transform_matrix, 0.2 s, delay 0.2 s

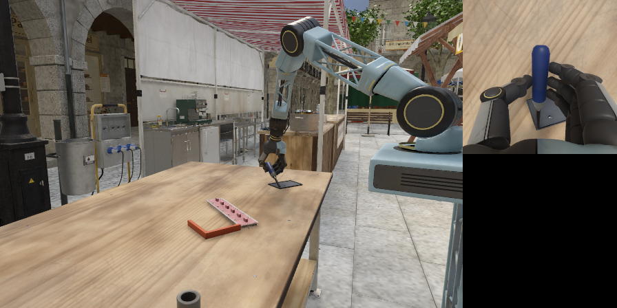R 734 -471 833, 25 -29 -92, -75 -66 1, 25, tips 0 -25 175, 30 23 178, 0 23 177, -30 24 177. Base. Camera 82 1012 1177, 51 -84 -16, -86 -52 0
matrix: 0.611 -0.752 0.247 0.734 -0.693 -0.659 -0.292 -0.471 0.382 0.007 -0.924 0.833; gripper: 0.025; thumb: 0.000 -0.025 0.175; index: 0.030 0.023 0.178; middle: 0.000 0.023 0.177; ring: -0.030 0.024 0.177
base: 0.000 0.000 0.000

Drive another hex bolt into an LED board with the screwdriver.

matrix: 0.608 -0.754 0.248 0.742 -0.695 -0.657 -0.292 -0.478 0.383 0.005 -0.924 0.841; gripper: 0.010; thumb: 0.000 -0.001 0.165; index: 0.030 0.010 0.173; middle: 0.000 0.011 0.173; ring: -0.030 0.008 0.173
